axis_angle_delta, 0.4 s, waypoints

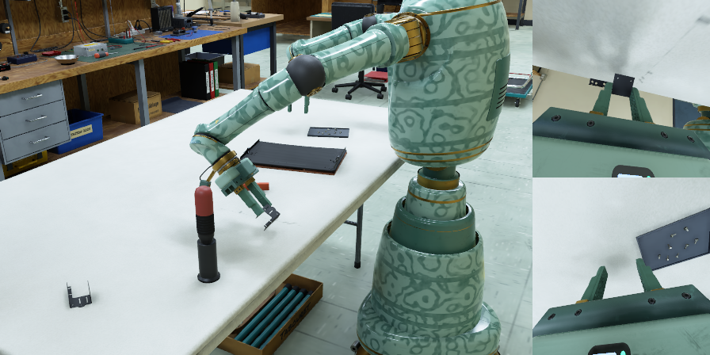R 562 -128 80, 1 1 -100, -98 -22 -2, 52. L 270 605 56, -70 -4 -71, 7 -100 0, 31. Base. Camera -386 1655 648, 48 -79 -38, -86 -52 -2

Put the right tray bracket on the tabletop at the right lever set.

right position: 0.0 0.0 0.0; rotation: -0.31 -0.60 0.73 0.1
left position: 0.1 -0.1 1.7; rotation: -0.20 0.74 0.64 0.8; gripper: 0.0
base: 0.0 0.0 0.0
